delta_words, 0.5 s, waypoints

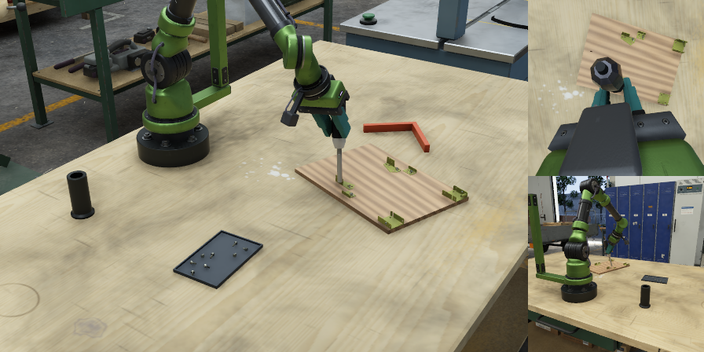R 136 601 1289, 38 86 33, 83 -16 -54, 28. Camera 1503, -1 48 88, 100 2 0

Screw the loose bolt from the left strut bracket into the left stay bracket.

R right 15 down 3 away 10 ccw 11 tipright 1 close 28
